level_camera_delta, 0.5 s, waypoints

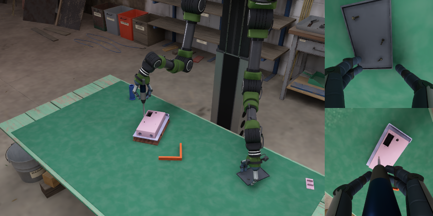R -127 959 1587, 0 100 0, 95 0 30, 26, tips 0 -22 145, 12 21 146, -12 21 146. L 431 1200 1169, -9 99 9, 26 11 -96, 74, tips 0 46 145, 12 -47 147, -12 -44 145. Base. Camera 1231, -1 55 84, 100 1 0

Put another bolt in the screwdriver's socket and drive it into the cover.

R500497500500500500485t500519493i500484494m500484495 L499526502500499500456t500477485i500523484m500523485 B500500500
